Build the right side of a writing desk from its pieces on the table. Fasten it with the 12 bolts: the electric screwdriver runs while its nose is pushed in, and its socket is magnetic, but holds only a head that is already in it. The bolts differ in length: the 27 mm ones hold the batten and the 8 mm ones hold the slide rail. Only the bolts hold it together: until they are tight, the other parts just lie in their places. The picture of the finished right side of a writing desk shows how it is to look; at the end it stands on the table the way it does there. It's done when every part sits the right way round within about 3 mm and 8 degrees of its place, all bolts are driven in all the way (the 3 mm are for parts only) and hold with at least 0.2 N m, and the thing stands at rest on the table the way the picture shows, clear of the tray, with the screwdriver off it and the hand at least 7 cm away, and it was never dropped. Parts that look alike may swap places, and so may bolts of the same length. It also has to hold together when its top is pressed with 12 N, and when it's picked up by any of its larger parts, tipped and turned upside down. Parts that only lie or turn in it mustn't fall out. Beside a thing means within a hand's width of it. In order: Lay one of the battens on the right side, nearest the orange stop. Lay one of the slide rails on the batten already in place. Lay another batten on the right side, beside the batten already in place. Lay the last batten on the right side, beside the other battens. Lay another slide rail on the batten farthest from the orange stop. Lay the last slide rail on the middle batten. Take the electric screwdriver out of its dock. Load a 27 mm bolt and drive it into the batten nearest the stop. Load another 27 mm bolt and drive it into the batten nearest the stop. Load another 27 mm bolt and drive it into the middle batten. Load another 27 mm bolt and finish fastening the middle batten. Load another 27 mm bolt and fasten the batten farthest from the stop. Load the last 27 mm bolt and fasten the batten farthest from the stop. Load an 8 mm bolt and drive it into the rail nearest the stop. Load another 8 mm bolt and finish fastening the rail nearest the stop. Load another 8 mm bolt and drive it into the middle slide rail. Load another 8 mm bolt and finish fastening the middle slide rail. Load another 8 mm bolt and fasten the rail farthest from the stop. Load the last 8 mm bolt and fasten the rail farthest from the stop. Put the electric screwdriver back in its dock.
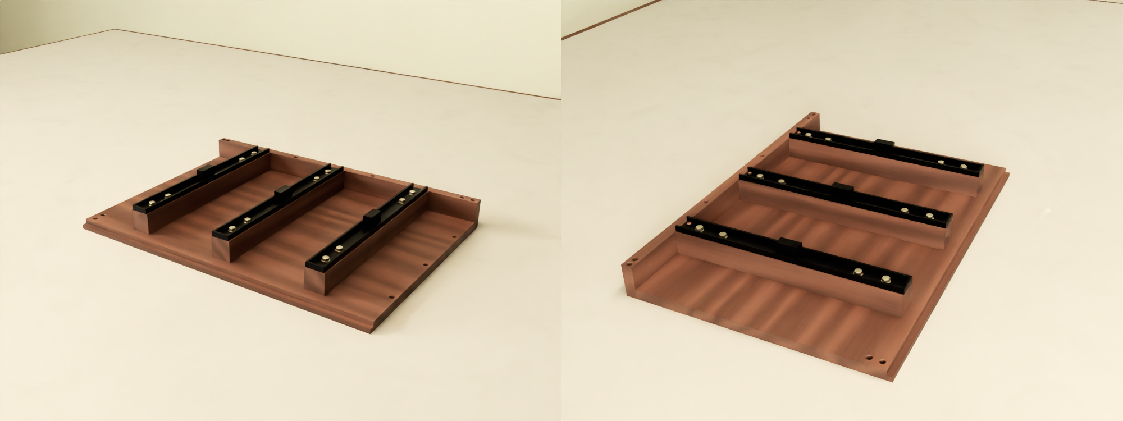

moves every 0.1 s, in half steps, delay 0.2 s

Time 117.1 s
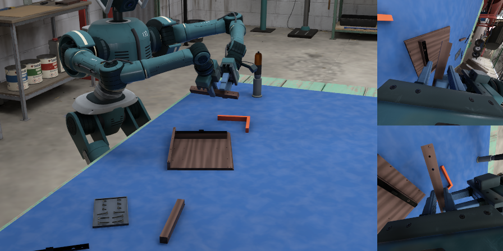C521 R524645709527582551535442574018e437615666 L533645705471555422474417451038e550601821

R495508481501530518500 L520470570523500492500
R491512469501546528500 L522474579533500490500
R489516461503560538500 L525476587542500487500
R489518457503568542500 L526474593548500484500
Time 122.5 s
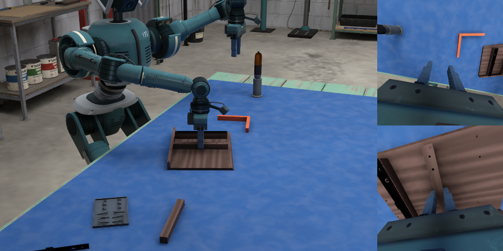C521 R510681664498600500498500400018e437610666 L549623765498600497461497408038e541588837

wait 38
R500504498500500500515
R500504498500500500514
R500502498
R500498500
hold
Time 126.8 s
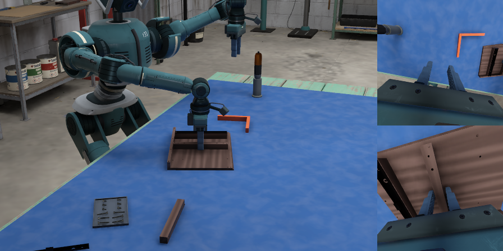C521 R510681663498600500498500400032e437610666 L549623765498600497461497408038e542588836

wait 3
R500498500
R502494500
R502488500
R500478500
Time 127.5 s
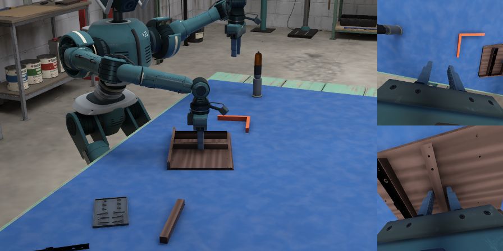C521 R510681663498600500498500400032e437610666 L549623765498600497461497408038e542588836

R496466499500500500528
R488458492500496500500
R475456482500492500500
R454468467500486500500e455472473
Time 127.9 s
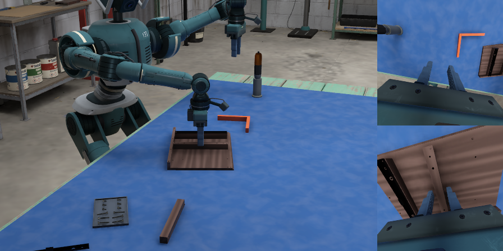C521 R510676663498600500498500400032e436607665 L549623765498600497461497408038e542588836

R437478454500480500500
R426484448502478502500
R419486443502476502500
R417484443500474500500
